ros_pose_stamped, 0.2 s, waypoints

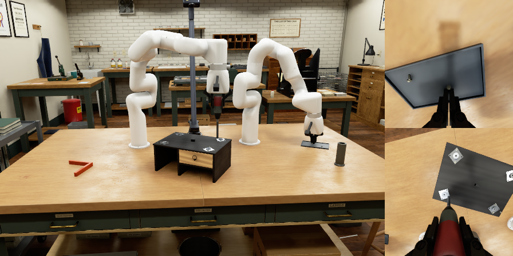R 401 92 316, 2 -1 -100, -21 -98 1, 36. L 120 694 30, -13 14 -98, -70 -72 0, 2. Camera 1756 -84 585, -96 4 -27, 5 100 -1
right_pose: {position: {x: 0.4013, y: 0.0916, z: 0.3164}, orientation: {x: 0.994, y: -0.106, z: 0.008, w: 0.004}}
right_gripper: {position: 0.0356}
left_pose: {position: {x: 0.1198, y: 0.6936, z: 0.0300}, orientation: {x: -0.923, y: 0.373, z: 0.088, w: 0.038}}
left_gripper: {position: 0.0019}

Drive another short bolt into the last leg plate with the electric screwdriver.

right_pose: {position: {x: 0.4013, y: 0.0918, z: 0.3175}, orientation: {x: 0.994, y: -0.106, z: 0.009, w: 0.002}}
right_gripper: {position: 0.0000}
left_pose: {position: {x: 0.1198, y: 0.6926, z: 0.0310}, orientation: {x: -0.923, y: 0.374, z: 0.088, w: 0.038}}
left_gripper: {position: 0.0159}
